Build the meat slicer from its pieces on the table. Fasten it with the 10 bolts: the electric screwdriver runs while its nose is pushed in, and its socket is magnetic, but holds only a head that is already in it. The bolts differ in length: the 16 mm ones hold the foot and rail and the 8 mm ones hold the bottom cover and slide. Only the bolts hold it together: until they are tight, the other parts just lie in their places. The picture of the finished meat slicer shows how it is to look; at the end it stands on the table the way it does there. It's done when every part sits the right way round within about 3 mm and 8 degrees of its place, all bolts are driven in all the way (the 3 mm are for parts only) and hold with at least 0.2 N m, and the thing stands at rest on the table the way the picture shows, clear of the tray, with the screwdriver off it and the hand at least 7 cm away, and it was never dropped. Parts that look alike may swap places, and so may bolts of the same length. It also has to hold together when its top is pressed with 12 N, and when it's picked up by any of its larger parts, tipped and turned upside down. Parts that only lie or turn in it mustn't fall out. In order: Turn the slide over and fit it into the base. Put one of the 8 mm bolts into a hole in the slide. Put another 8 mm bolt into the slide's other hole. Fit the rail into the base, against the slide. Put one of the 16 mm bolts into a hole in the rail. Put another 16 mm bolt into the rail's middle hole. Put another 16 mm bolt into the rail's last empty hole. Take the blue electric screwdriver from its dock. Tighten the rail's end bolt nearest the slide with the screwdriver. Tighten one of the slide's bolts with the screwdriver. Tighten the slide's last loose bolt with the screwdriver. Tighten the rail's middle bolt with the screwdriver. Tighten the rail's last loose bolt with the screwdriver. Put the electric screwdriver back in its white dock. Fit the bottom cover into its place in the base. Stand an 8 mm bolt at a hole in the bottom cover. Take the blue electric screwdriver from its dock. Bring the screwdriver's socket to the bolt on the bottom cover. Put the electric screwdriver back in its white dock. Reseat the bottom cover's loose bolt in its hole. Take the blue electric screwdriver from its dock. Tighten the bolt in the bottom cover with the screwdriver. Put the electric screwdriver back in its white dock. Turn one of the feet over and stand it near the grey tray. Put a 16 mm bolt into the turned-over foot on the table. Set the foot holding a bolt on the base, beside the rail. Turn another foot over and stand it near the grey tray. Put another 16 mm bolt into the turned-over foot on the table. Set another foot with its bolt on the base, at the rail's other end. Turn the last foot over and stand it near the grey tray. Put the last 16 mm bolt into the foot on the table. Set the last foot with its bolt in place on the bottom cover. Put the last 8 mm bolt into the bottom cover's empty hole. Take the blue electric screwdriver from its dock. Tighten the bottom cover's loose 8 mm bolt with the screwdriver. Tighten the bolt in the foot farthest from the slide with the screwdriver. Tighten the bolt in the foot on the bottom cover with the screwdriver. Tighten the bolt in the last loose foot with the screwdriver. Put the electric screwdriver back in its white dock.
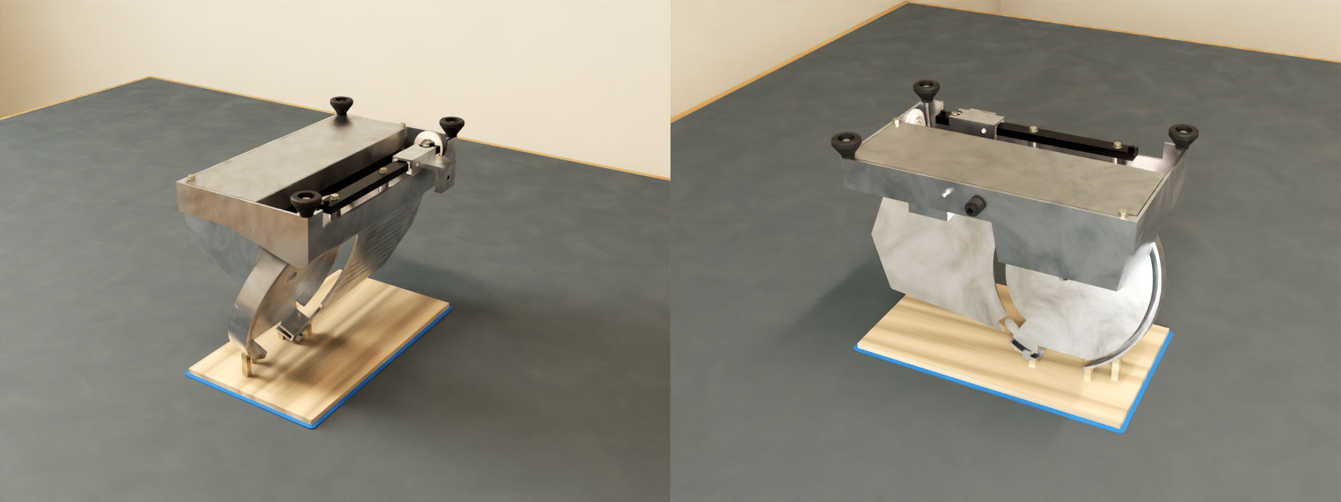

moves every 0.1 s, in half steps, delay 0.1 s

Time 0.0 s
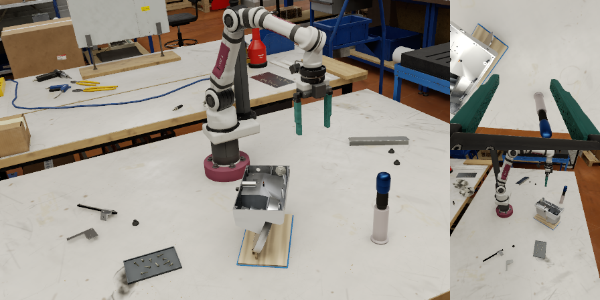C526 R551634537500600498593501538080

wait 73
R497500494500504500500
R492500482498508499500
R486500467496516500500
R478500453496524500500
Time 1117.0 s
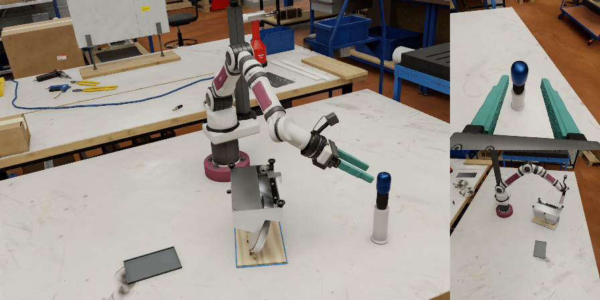C526 R579649497583555494493499400050

hold
hold
hold
hold
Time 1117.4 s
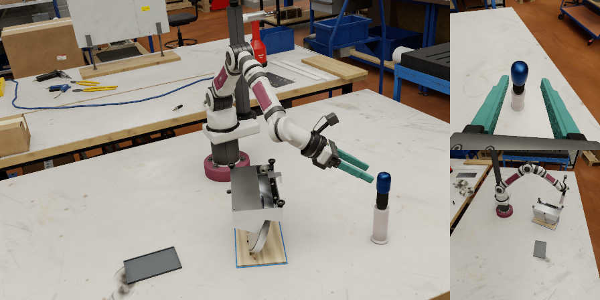C526 R579649497583555494493499400050

done
